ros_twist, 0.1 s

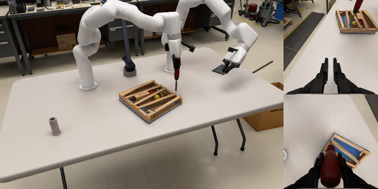R 461 161 260, 8 12 -99, 78 -63 -1, 34. L 504 479 180, 23 -76 -60, -95 -30 1, 12. Camera 1566 -414 833, -81 26 -53, 33 94 -4

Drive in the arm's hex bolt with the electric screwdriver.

right_twist: {linear: {x: 0.074, y: 0.019, z: 0.037}, angular: {x: 0.00, y: 0.00, z: 0.00}}
right_gripper: {position: 0.000}
left_twist: {linear: {x: 0.000, y: 0.000, z: 0.000}, angular: {x: 0.00, y: 0.00, z: 0.00}}
left_gripper: {position: 0.012}
